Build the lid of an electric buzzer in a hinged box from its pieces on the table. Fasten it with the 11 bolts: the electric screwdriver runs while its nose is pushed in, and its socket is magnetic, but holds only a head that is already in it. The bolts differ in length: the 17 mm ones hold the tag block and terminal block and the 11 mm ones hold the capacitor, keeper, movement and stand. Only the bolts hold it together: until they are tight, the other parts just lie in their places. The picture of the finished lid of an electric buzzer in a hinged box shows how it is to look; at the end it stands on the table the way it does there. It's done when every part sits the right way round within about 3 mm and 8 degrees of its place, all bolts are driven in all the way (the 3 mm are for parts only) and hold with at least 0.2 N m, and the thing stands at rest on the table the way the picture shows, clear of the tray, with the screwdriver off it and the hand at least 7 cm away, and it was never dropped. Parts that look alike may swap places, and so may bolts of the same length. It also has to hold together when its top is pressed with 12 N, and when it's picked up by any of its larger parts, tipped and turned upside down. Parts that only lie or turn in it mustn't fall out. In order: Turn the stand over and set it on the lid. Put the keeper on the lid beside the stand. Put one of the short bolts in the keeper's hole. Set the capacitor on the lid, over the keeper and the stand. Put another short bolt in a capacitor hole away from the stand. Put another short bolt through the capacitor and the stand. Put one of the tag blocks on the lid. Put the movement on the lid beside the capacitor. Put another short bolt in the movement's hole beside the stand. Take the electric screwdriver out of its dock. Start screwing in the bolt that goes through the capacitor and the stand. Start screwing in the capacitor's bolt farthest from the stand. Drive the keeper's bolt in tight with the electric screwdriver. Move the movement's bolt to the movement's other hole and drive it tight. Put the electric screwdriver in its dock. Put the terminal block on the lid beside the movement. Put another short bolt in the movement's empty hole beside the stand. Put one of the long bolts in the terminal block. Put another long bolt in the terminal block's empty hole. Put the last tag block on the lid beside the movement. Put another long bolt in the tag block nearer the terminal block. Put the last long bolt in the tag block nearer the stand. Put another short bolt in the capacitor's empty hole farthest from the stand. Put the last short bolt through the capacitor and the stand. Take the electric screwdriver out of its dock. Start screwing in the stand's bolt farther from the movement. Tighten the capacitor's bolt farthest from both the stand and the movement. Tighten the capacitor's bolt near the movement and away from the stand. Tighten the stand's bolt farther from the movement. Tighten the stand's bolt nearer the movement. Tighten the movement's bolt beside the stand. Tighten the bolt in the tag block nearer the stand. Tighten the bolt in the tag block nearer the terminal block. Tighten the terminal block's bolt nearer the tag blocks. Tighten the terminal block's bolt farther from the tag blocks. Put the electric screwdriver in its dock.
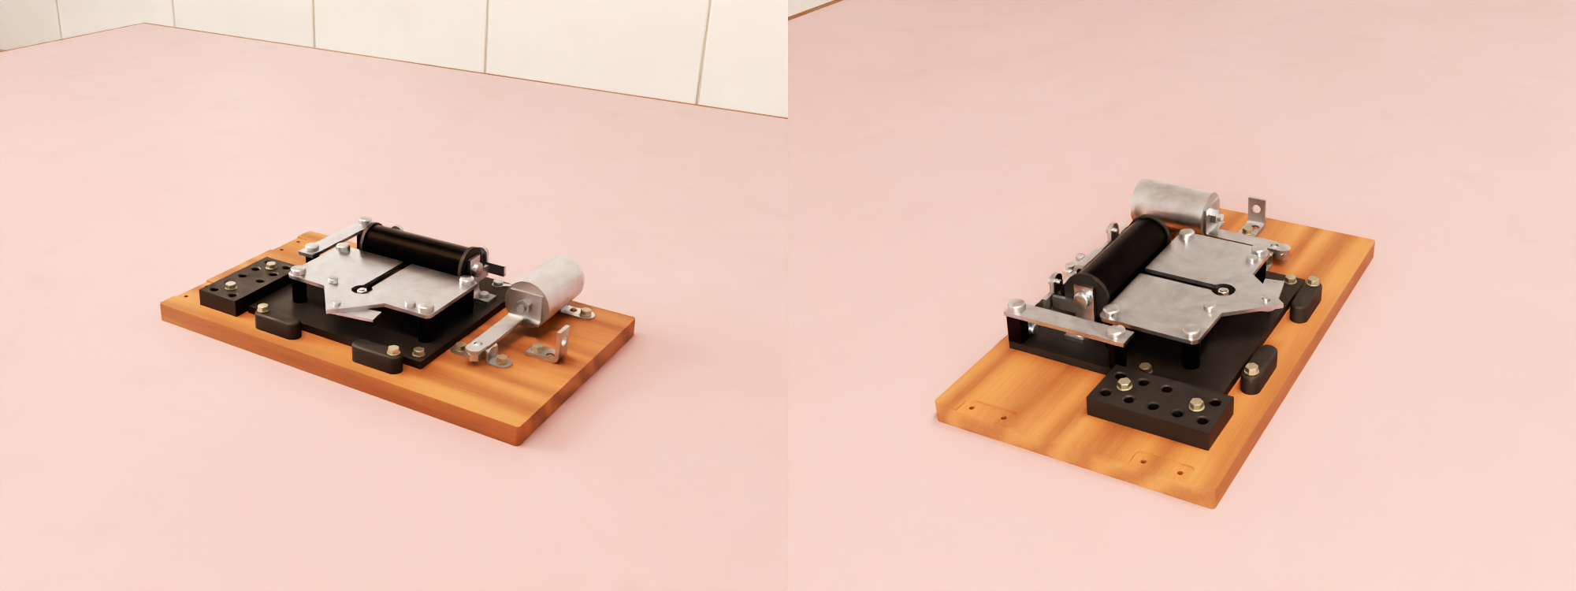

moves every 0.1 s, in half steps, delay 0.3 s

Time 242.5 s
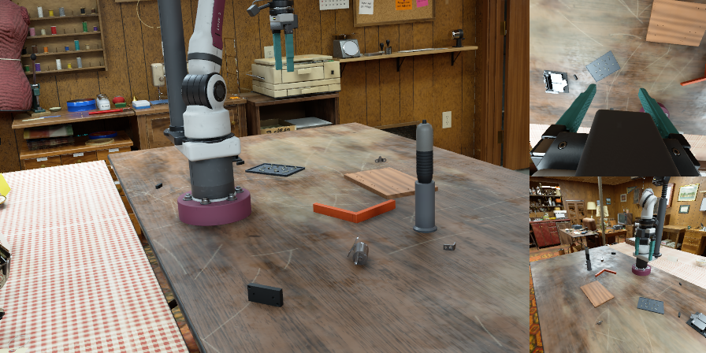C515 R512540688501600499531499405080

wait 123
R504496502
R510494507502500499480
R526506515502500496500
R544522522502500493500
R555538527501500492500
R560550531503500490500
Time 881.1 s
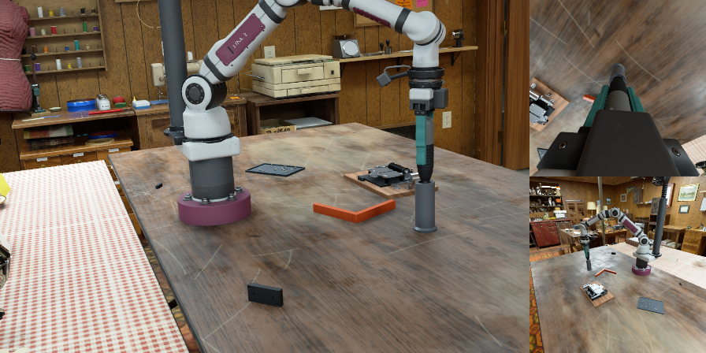C515 R575578559498600500450499413033

R500506500
R502504499
R500504497
R500502500
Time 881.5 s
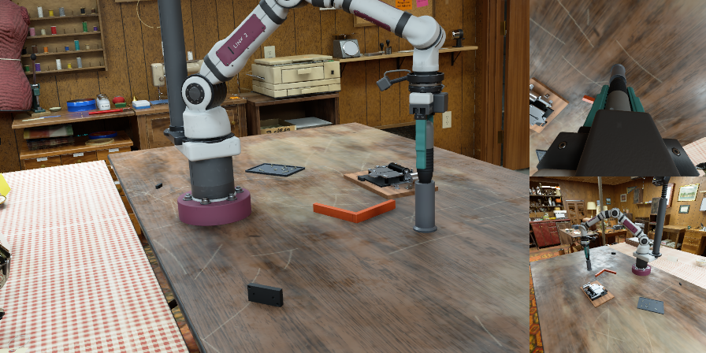C515 R575580559498600500451499413033

hold
hold
hold
hold
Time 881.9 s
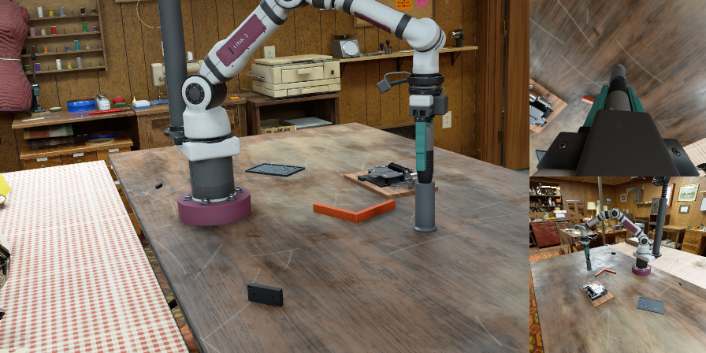C515 R575581559498600500450499413033

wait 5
R502502499499500498517
hold
hold
R500500500
hold
hold
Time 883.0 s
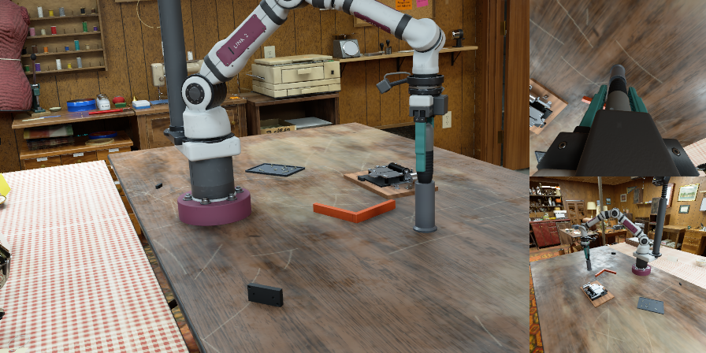C515 R575582559498600500450499413047

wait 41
R500498500
R500494500
R500486500
R500474500
R500464500
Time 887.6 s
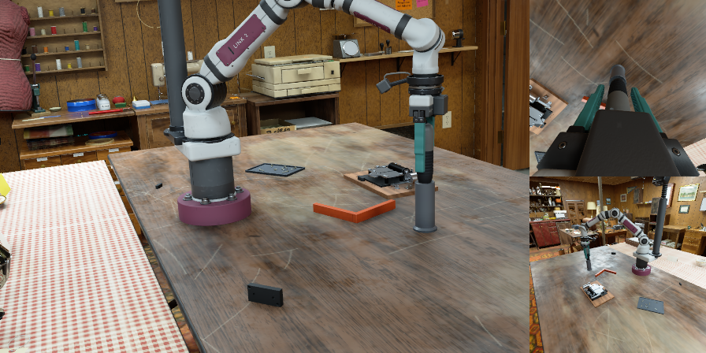C515 R575581559498600499450499413050

R498458501
R497452500
R499448498
R500448500
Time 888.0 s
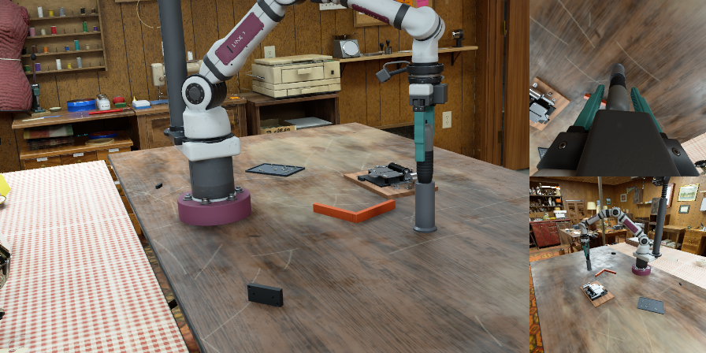C515 R575575559499600499450499413050

R500448500
R499448498
R494446495501498502500
R479458481501490502500
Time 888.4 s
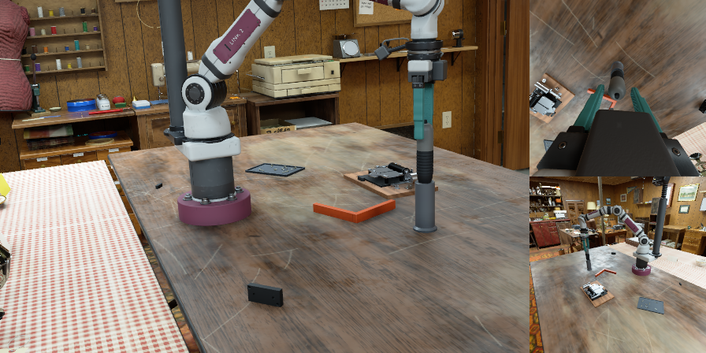C515 R575564559499600499450499413050

R456482458500476500500
R440504442500466500530
R432518441500464500500
R429528441500464500500
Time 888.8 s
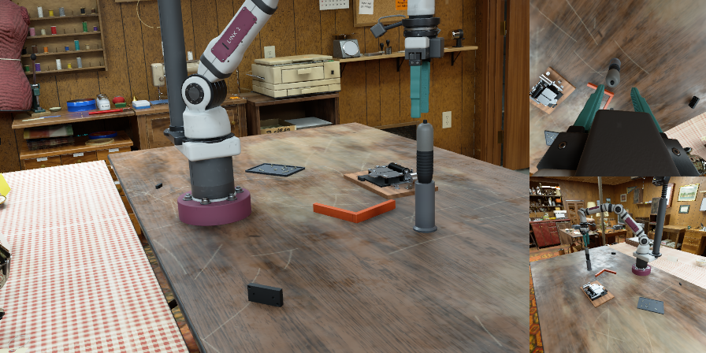C515 R572554556498600500455499410050

R431534439501462502500
R432536441500462503500
R435538441498464501500
R437538442498464501500
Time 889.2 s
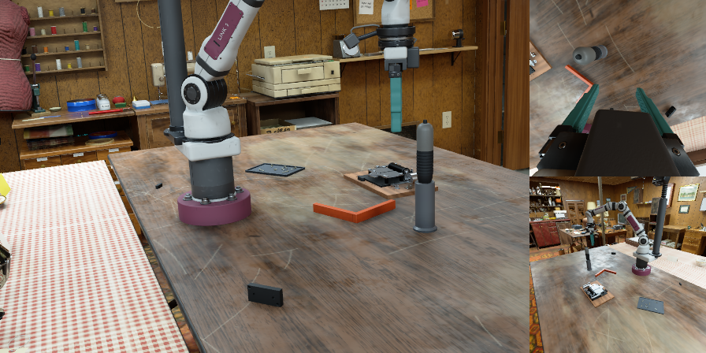C515 R557558543500600500481500402077

R437538442498464501500
R437536442498464501500
R440534442500464500500
R441536439499462498500
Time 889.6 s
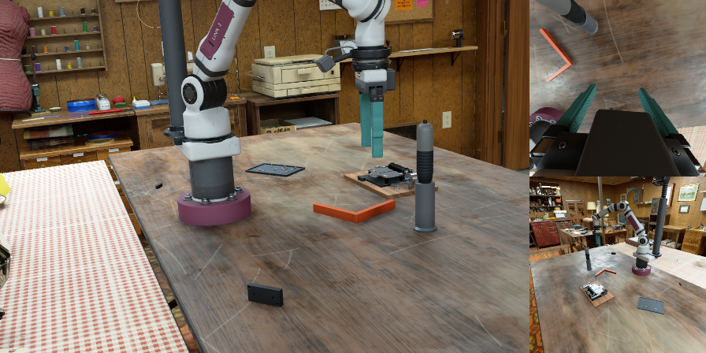C515 R543566530499600500509500400080

R438540436497462500500
R438542439498464501500
R439544443498464501500
R437546442497464500500
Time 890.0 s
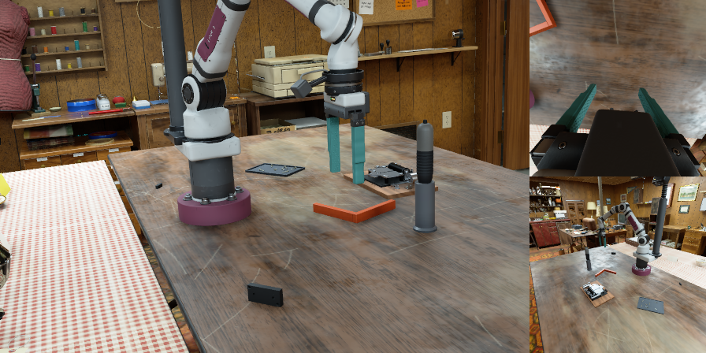C515 R531573519500600500533500405080

R437548437497464500500
R438548436498466501500
R438546439498468501500
R436544443497468500500
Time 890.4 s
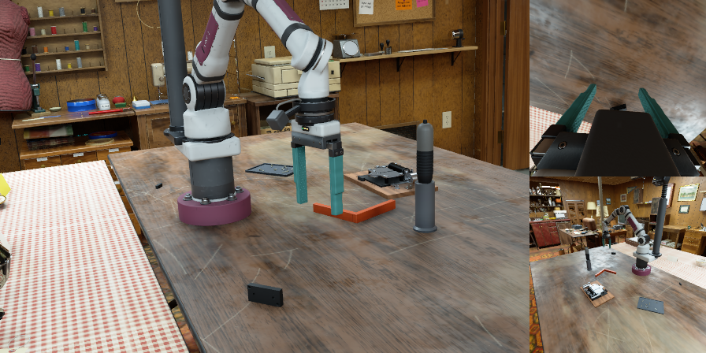C515 R516583504501600500560500420080

R436544447497470500500
R443540453497474500500
R454534462497480500500
R467528472498486501500
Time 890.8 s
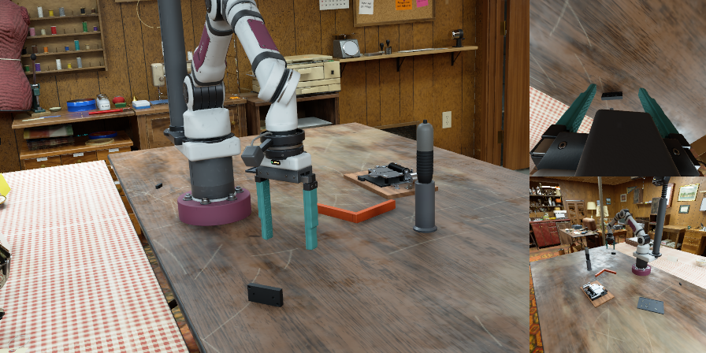C515 R504592493501600501576500435080

R483522483498492501500
R493514490498496501500
R498506497
hold
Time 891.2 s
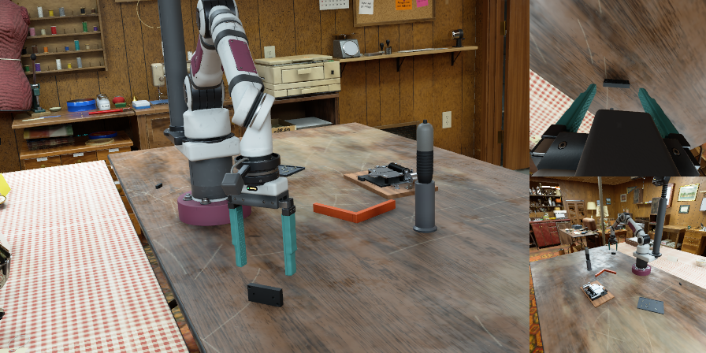C515 R493600484501600501585499448080

hold
hold
hold
hold
hold
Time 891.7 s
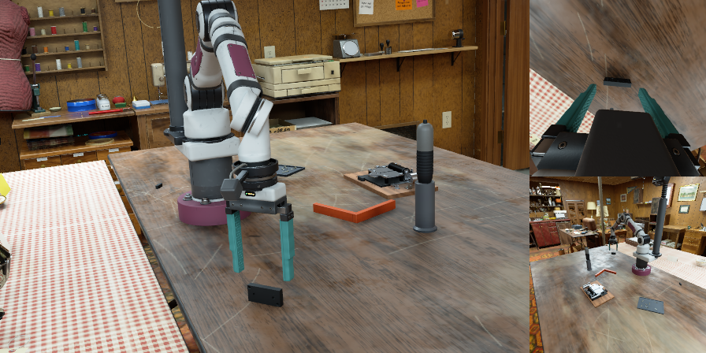C515 R493601484501600500586499449080

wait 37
R500500500497500500500
R501498502494500502494
R502498503489500508500
R502498503484500512500
R502498503479500513500
R504500505476500515500
